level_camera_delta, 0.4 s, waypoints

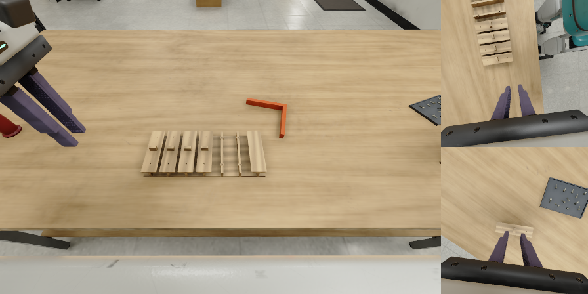R 654 345 259, -1 100 0, 88 1 48, 32. L -270 251 207, 0 100 0, 0 0 -100, 21. Base. Camera 419, 0 82 58, 100 0 0

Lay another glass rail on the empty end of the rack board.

R501509502500500499500 L500500500 B500500500
